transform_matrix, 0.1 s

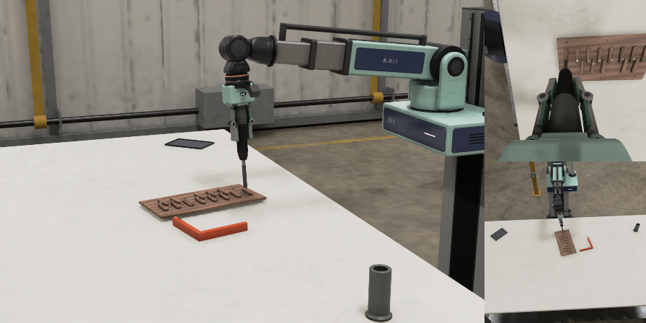R 655 15 172, -4 9 -99, 98 19 -2, 29. Base. Camera 1272 1816 601, -31 -91 -26, -95 33 -1
matrix: -0.186 0.982 -0.043 0.655 0.977 0.189 0.095 0.015 0.101 -0.024 -0.995 0.172; gripper: 0.029
base: 0.000 0.000 0.000

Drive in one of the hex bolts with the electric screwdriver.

matrix: -0.187 0.982 -0.011 0.654 0.982 0.187 0.015 0.027 0.016 -0.008 -1.000 0.171; gripper: 0.000
